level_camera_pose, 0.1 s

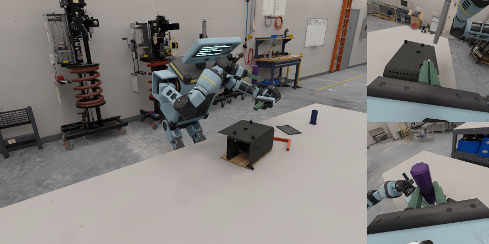R 393 218 1249, 93 38 -3, -3 0 -100, 28. L 414 400 1271, -71 21 -67, -68 0 73, 2. Base. Camera 624, -1 35 94, 100 4 0
R598554562593538497497500400028 L604600568429521433432500573002 B500500500

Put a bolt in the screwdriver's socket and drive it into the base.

R600557564593538497497500400000 L601600566427514433432499573003
